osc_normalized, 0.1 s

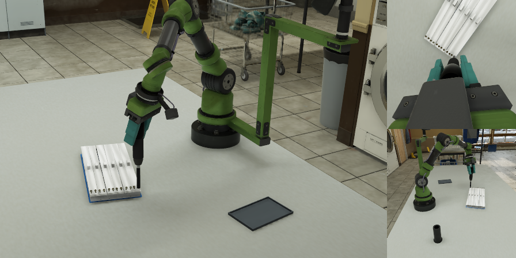R 405 229 940, 16 -28 -95, -86 -50 0, 37. Camera 950 1445 1538, -47 -79 -40, -87 50 3

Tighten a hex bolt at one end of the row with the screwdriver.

[-0.002, 0.002, -0.003, 0.000, 0.000, 0.000, 1.00]
